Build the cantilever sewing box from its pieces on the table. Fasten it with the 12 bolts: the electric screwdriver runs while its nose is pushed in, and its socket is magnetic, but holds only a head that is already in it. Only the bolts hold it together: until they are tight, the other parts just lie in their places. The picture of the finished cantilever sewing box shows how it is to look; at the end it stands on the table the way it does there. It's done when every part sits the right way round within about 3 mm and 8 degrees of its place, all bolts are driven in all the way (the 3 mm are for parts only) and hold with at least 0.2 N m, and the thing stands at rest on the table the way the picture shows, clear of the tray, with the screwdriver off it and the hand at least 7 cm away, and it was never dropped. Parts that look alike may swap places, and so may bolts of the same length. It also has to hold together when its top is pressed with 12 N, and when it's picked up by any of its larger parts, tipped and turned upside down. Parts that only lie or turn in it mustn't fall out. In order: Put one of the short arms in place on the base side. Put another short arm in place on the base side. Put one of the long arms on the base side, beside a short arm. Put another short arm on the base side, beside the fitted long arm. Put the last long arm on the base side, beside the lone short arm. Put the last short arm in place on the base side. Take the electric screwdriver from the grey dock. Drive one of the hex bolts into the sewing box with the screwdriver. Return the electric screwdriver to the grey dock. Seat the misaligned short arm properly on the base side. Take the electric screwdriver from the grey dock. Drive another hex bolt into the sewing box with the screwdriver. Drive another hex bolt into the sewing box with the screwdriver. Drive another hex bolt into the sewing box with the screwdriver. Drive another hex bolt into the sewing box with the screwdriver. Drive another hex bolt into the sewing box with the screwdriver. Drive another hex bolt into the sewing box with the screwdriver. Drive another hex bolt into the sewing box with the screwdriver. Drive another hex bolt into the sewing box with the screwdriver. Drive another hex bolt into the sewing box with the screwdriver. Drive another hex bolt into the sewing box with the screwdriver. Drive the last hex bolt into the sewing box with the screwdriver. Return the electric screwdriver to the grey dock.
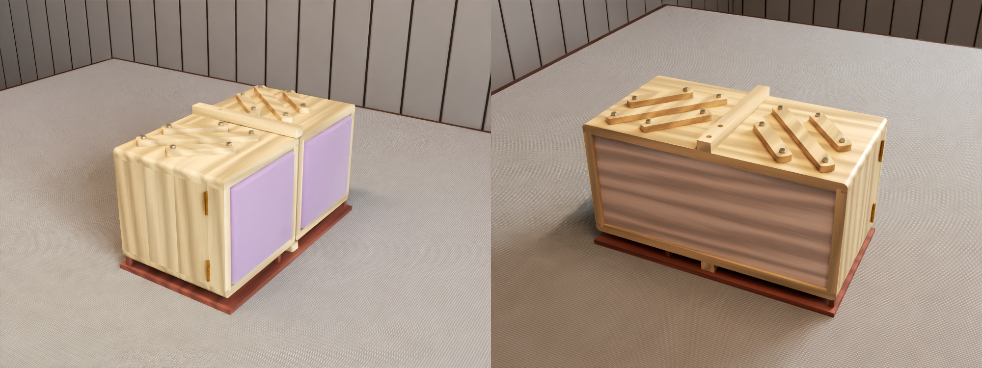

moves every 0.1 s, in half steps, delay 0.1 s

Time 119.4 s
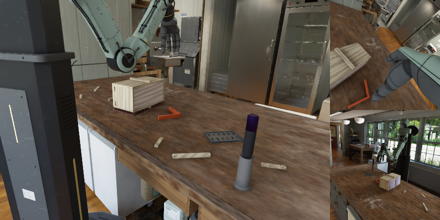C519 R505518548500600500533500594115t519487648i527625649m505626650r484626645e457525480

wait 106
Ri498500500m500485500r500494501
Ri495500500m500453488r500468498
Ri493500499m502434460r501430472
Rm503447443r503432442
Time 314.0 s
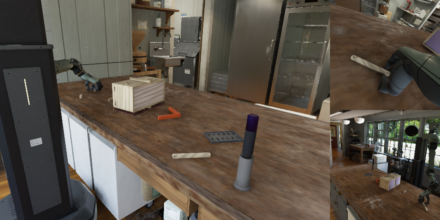C519 R366607669500597525600499505014t522532628i523580630m508552589r487549580e323544564

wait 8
Rt501500501
hold
hold
hold
Rt500500501
hold
hold
hold
Rt500504500i500497500
R502502501t500505500i501496500
R503500499i501496501
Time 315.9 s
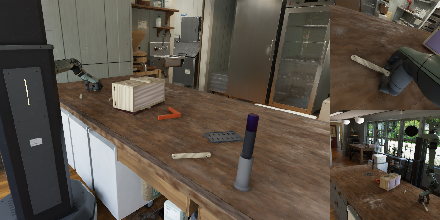C519 R366607669499597525600499505012t522534629i523578630m508552589r487549580e323544564

R501500498i501496500
Ri500495500
Rt500501500i500495500
Rt500502500i500495500
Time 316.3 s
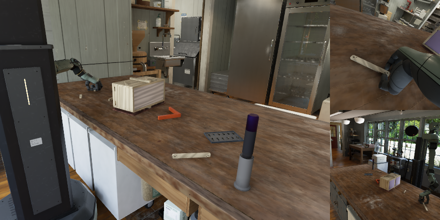C519 R366607669500597525600499505005t522538629i524573630m508552589r487549580e323544564

Rt500503500i501495500
Rt499500500i500500499
Rt500501499i500499499m500500499r500500499
Ri500498498m500500496r500500496
Rt500502499i500497499
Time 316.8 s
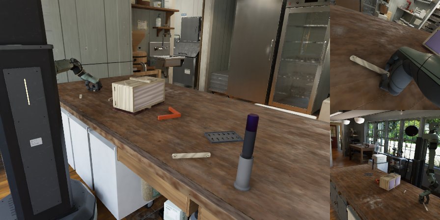C519 R366607669500597525600499505003t522539628i524570630m508552589r487549579e323544564

Rm500500496r500500496
Rt500503499m500500496r500500497
R500498500i500497499m500500496r500501497
R500496500m500500497r500501497
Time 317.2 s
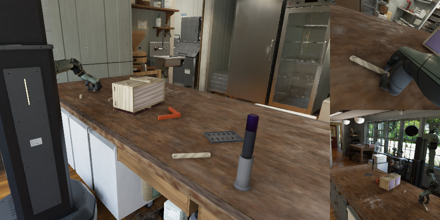C519 R366607669500597525600499505003t522539628i524569630m508553583r487549574e323544564

R500490500m500500498r500501498
R500480500
R502476501
R502480501
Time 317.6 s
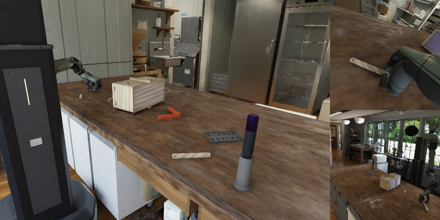C519 R366604669500597525600499505002t522539628i524569630m508553581r487550571e323544564

R500486500
Rt501503499
hold
hold
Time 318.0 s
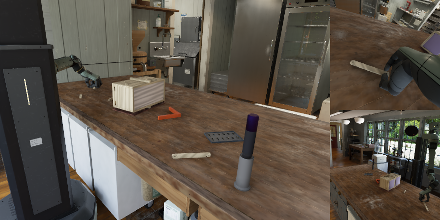C519 R366601669500597525600499505002t522539628i524569630m508553581r487550571e323544564

hold
hold
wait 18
R501496498500498500500
R503486495496498500500
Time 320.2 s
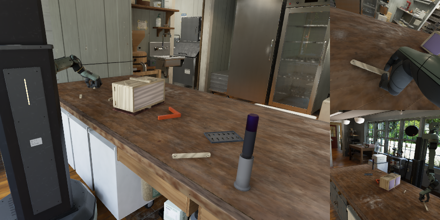C519 R366601669500597525600499505002t523539628i524569630m508553581r487550571e323544564

R509472489488496500500
R516450482479492499500
R520434475473490497500
R521424473469488497500
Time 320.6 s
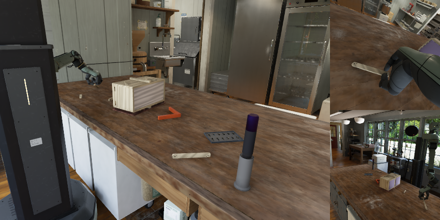C519 R369593665500599514599499510002t523540628i524569630m508553580r487550571e324544565

R521422473465488495500
R520420472465488495500
R520426472465488495500t500503499
R521440473466488493500
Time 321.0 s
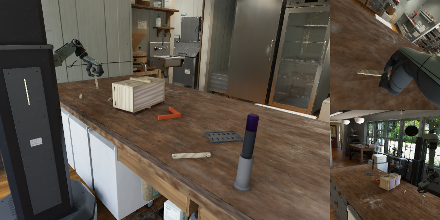C519 R374576658503599490598499519002t523540628i524569630m508553580r487550571e326540571

R522454472465488492500
R522474472466488490500
R522490472466488490500
R521498471469488490500
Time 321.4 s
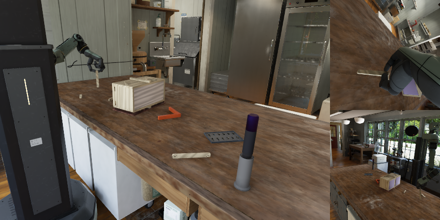C519 R379568651511593466596499529002t523540629i524569630m508553580r487550571e328536576

R522500472470488488500
R522504472468488487500
R522502472468488487500
R521504471470488488500
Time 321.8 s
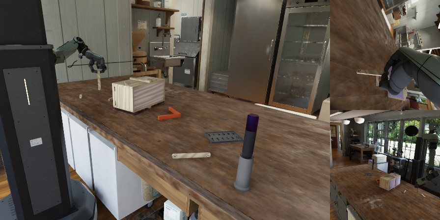C519 R384567643522581446593499538002t523540629i524569630m508553580r487550571e328536577

R522504469471488486500
R522504469472488485500
R520506468472486485500
R518506467470486484500
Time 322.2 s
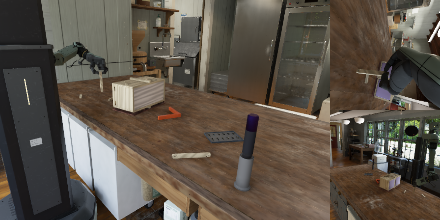C519 R390567636536564432589499546002t523540629i524569630m508553580r487550571e327537575

R518506467470488484500
R519504469473488483500
R519504469473488483500
R520506468472488480500
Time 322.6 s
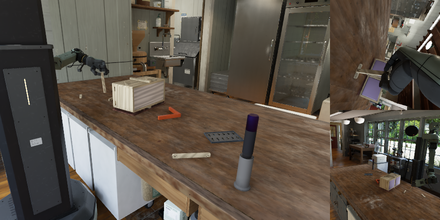C519 R395567629550543425584500555002t523540629i524569630m508553580r487550571e326540570

R520510468474488481500
R517516473479490485500t501503499
R510520485486492489500
R496526502
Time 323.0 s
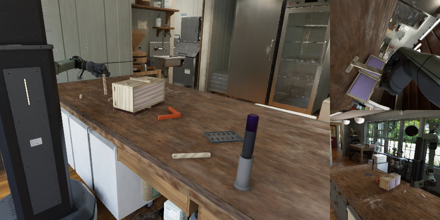C519 R399569622560522423579500561001t523540629i524569630m508553580r487550571e325544564

R486528519i500497500
R478524528503500502500
R473518532508500505500
R473516532513500510500t500504498i501496498
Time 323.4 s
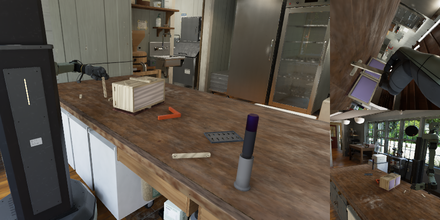C519 R396575627561522424578500562001t523540629i524569631m508553580r487550571e324543567

R472518530513500513500
R475520529516500512500
R476524527518500513500
R476526527517500515500
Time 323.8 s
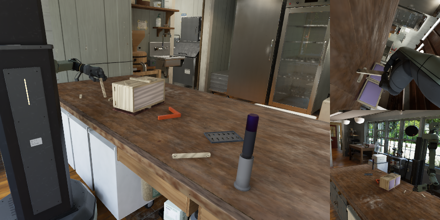C519 R390579634558535427578499562002t522540629i525569631m508553580r487550571e323540572

R479528527517500515500
R482530524518500513500
R482532522518500513500t501504499
R483536520516500512500
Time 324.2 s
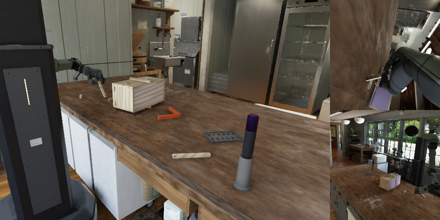C519 R385587640554550432578500562002t522540629i525569631m508553580r487550571e322539574

R486538519514500511500
R488540516514500511500t500503499
R492540514514500511500i500498500
R494540510514500511500t499501500
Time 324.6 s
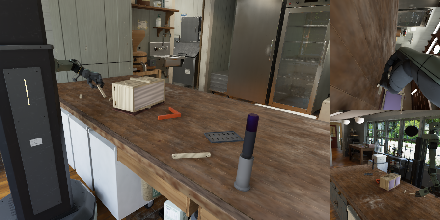C519 R382595644549560437578500562000t523543628i525565629m508553580r487550571e322538575

R493536507515500510500
R495526504510498506500t500502500i500498500
R497514501507498504500
R500504500503500502500
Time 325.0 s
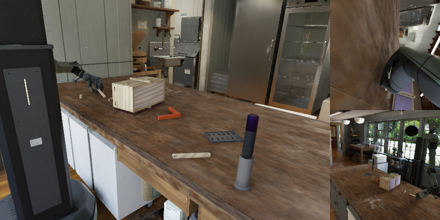C519 R380603646545569444578500562000t523545628i525563630m508553580r487550571e323538574

R500502500t500502499i500498499
hold
Rt500502500
hold
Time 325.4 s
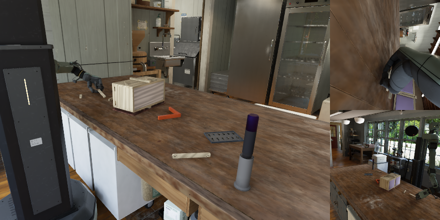C519 R380604646545570444578499562000t523546627i525562630m508553580r487550571e323539574

hold
Rt500497500i500503500m500500501r500500501
Rt500489501i498514501m500501504r500499504
Rt500484500i498520501m500500505r500499507
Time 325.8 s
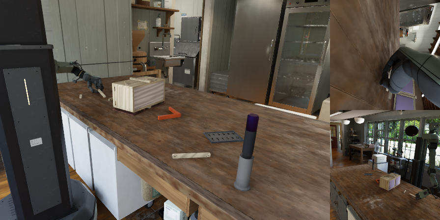C519 R380604646545570444578499562000t523545628i525564630m508553581r487550572e323539574

Rt500486499i498517500m500501505r500499507
Rt499489501i498512500m500500506
Rt500494501
hold
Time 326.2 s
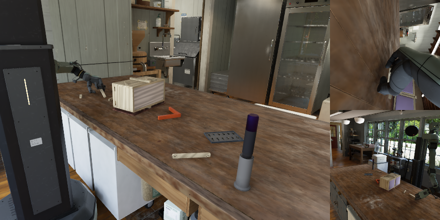C519 R380604646545570444578499562022t522528628i522585630m508553588r487548580e323539574

hold
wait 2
R499498502
hold
R498498503
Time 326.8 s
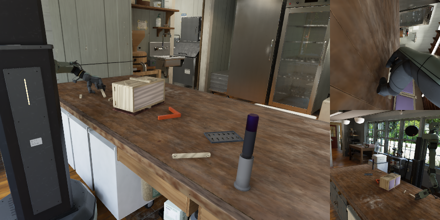C519 R380603646545570444578499562024t522526629i522587631m508553590r487548580e323539574

hold
R500500504
R500500504
R496496507
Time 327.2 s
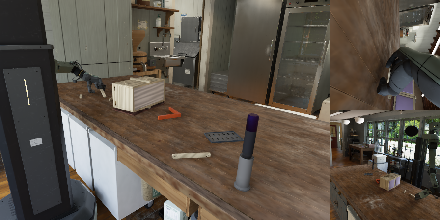C519 R380603646545570444578500562024t522526629i522587631m508553590r487548580e323538575

R492494509t500501500i500499500
R493486512t500502499i500498499m500500499r500500499
R494478510t500505499i501495499m500499497r500500497
R501468498504500505500t500510497i501490497m500499496r500500496
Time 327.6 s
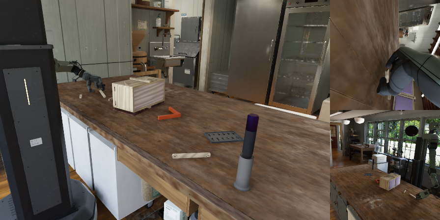C519 R379602648545570444578499562023t522527629i522586630m508553590r487549580e322537577

R511460483507500507500t501516496i502485495m500500496r500500496
R522466469514502511500t502517495i503485494m500500496r500500497
R528482463523504517500t501513496i502489496m500500496r500500497
R531494458525504520500t499490504i498509505m500499504r500500505
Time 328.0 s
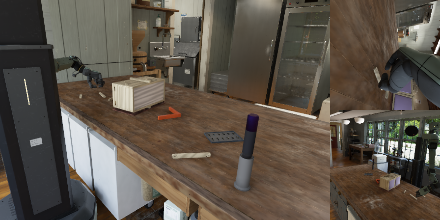C519 R380594646540576449579500562000t523542625i525571625m508552585r487549575e323541569

R531498458527504521500m500499505
R529498457528504520500m500499504
R530500455528502520500m500501502
R532500456528502520500m500501502
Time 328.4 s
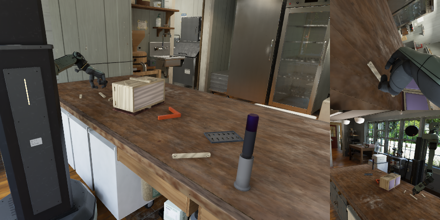C519 R386594637526590466580500560012t523534628i523579630m508551588r487548579e326548554

R531502458528504520500i500501500
R531502458528504520500
R529500457528504520500
R529500454528504520500
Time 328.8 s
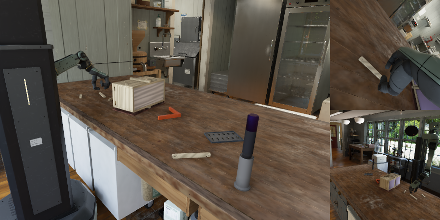C519 R393595629510599486582500558014t522532629i523580630m508552590r487549580e327552540

R529502454529504521500
R529502457529502518500
R530502460527502517500
R524504465524504515500
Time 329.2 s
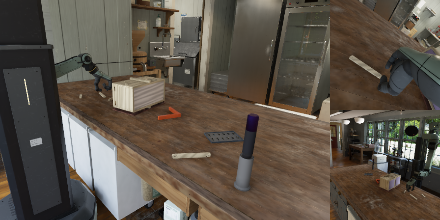C519 R398595620495600508583500556015t522532629i523580630m508552590r487549580e325554530

R518502476515502510500
R510500487508502505500
hold
R500502500500500500500
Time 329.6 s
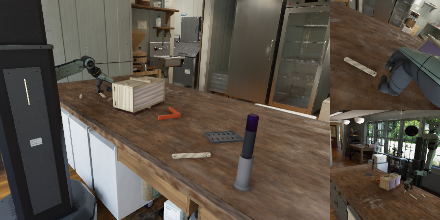C519 R402595615486597521584500554015t522532629i523580630m508552590r487549580e324554526

hold
hold
hold
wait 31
R496500507
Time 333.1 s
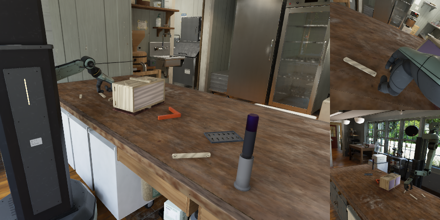C519 R402596615486597521584500554015t522532629i523580630m508552590r487549580e324554526

R489504514
R479508534500502500500
R469512554500504500500
R462516568500504500500
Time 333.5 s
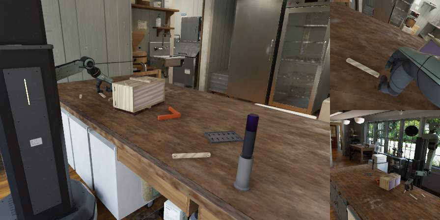C519 R399597619486597521584500554015t522532629i523580630m508552590r487549580e324554527

R459520573500504500500
R465528560500504500500
R476534539
R487532518
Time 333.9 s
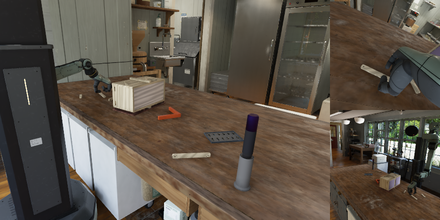C519 R391601634487597521586500551015t522532629i523580630m508552590r487549580e325553533

R495522504
R500514500
R501510498
hold
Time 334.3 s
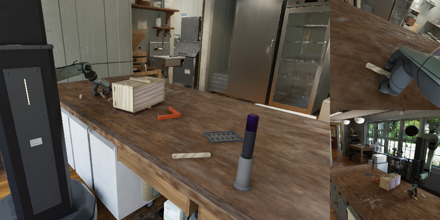C519 R390607636487597521586500551015t522532629i523580630m508552590r487549580e325553533

hold
hold
hold
Rt499500501
hold
Ri500500501
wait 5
Rt498501501
Ri499500500
Rt499501500i500499500
Rt500504500i501495500
R498502499
Rt500504500i501495500
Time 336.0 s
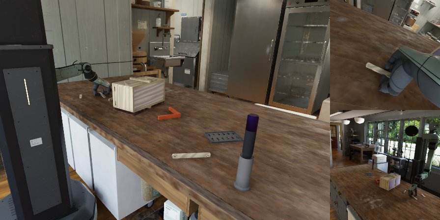C519 R390607636487597522586500551012t522534629i523579631m508552590r487549580e325553533

Ri500495500
Rt500502500i500495500
Rt500502500i500495500
Rt500502500i501495500
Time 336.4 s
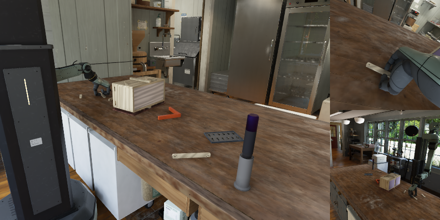C519 R389607636487597522586500551005t522538629i524572631m508552590r487549580e325553533

Rt500498500i500499500
Rt500500499i500498498m500500499r500500499
Rt500503498i500497497m500500496r500500496
Ri501497498
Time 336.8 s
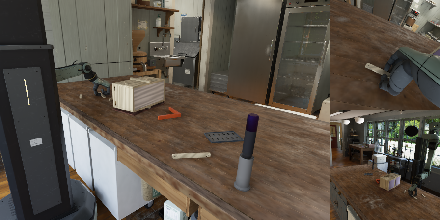C519 R389607636487597522586500551004t522538628i524569631m508552589r487549580e325553533

Rt500504499i500496499m500500496r500500496
Rm500500496r500500497
Rt500504499m500500496r500500497
R500498500t500505499i501495498m500500496r500500497
